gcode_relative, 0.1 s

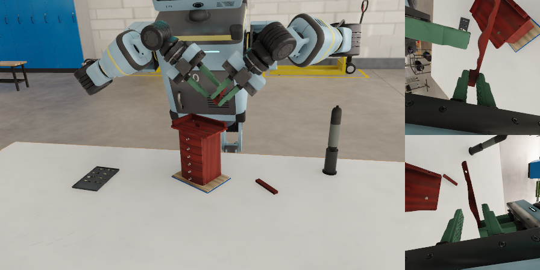R 471 106 336, 0 71 -71, 0 71 71, 35. L 531 137 323, 0 -71 -70, 1 70 -71, 16. Base. Camera 1378 272 575, -90 -19 -38, -20 98 -4

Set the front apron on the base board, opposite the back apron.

T1 G91 G1 X-1.1 Y2.7 Z-1.5 A-0.1 B-0.2 C0.0 S35.2
T2 G91 G1 X0.0 Y0.0 Z0.0 A0.0 B0.0 C0.0 S0.0
